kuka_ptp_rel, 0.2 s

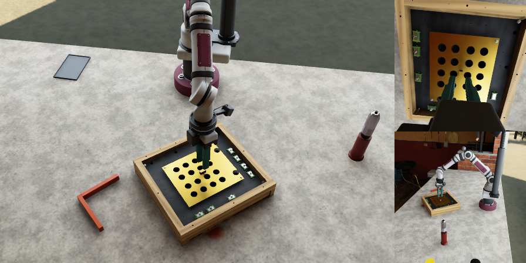R joints -11 41 87 -16 59 45, 457 86 105, 2 1 -100, -77 -64 -3, 19. Camera 1135 170 966, -67 -10 -73, -15 99 0

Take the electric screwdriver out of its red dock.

PTP_REL {A1 -0.07, A2 -0.28, A3 -0.14, A4 -0.16, A5 0.50, A6 -0.08}
